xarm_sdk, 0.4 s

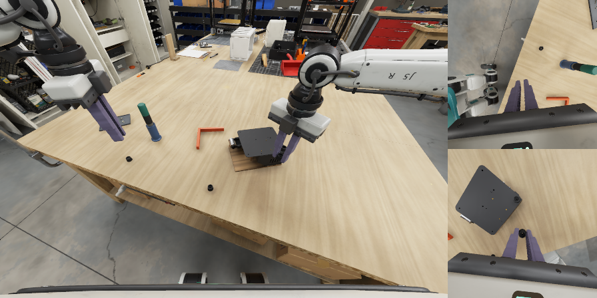R 448 -180 147, 0 -1 -100, -76 -65 1, 20. L 453 289 232, -1 0 -100, 98 18 -1, 10. Base. Head 0 48. Camera 149 0 510, 67 0 -74, 0 -100 0
right.set_servo_cartesian([447.8, -179.5, 146.7, 179.5, -0.2, -49.5])
right.set_gripper_position(134)
left.set_servo_cartesian([452.9, 289.4, 232.4, -179.5, -0.3, 100.6])
left.set_gripper_position(63)
base.move(0.0, 0.0, 0.0)
head.move(-0.1, 48.0)

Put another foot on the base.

right.set_servo_cartesian([492.9, -106.7, 145.0, 179.7, -0.2, -49.4])
right.set_gripper_position(0)
left.set_servo_cartesian([453.0, 289.3, 232.5, -179.5, -0.2, 100.6])
left.set_gripper_position(65)
